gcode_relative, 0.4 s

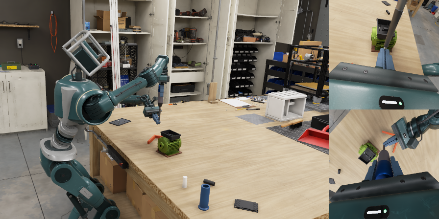R 522 -40 334, 0 0 -100, 34 94 0, 35. L 520 -26 146, 0 -89 -47, -100 0 0, 2. Base. Camera -424 -1723 795, 48 83 -28, 87 -49 6

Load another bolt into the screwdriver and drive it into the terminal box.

T1 G91 G1 X0.2 Y-0.6 Z-5.6 A-0.1 B-0.1 C-26.7 S0.1
T2 G91 G1 X0.1 Y-0.1 Z0.4 A0.0 B0.0 C0.0 S0.0
